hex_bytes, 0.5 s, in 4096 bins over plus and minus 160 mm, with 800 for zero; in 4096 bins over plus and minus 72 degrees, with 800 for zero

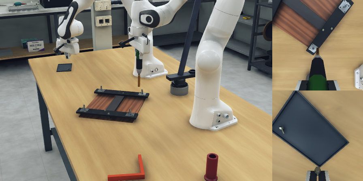R -474 726 2332, -1 100 -1, -77 -1 64, 3. L 8 548 1774, -3 100 0, -38 -1 93, 30. Camera 789, 0 39 92, 100 1 0

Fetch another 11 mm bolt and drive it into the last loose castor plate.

A733B667D89698D6F5FFFC2BA2E5578008007FFFF7
